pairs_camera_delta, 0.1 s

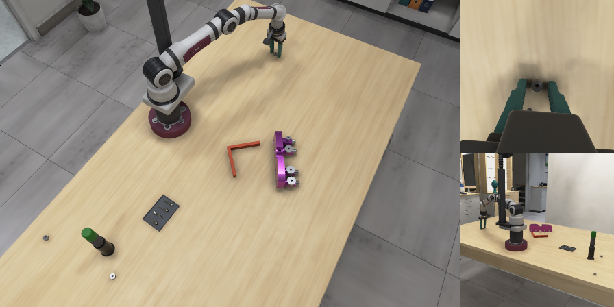R 212 -471 1587, 9 40 91, 76 56 -32, 31. Camera 1158, 0 -50 -87

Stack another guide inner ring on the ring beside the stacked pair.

position x=+0 y=+0 z=+0 grip=-29
